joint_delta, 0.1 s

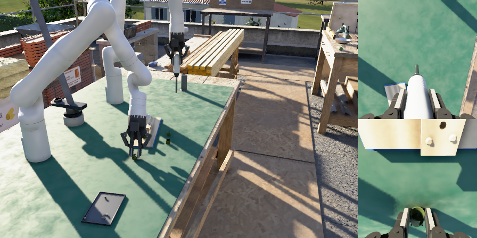R joints 25 47 -18 108 50 54 24, 442 -203 29, 11 -46 -88, 97 24 0, 21. L joints 26 13 29 97 -6 72 -91, 449 311 291, 0 1 -100, 100 9 0, 32. Camera 958 -1223 702, -28 86 -42, 95 31 1

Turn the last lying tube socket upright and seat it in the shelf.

R500500500500500500500479 L500499500499500501500468
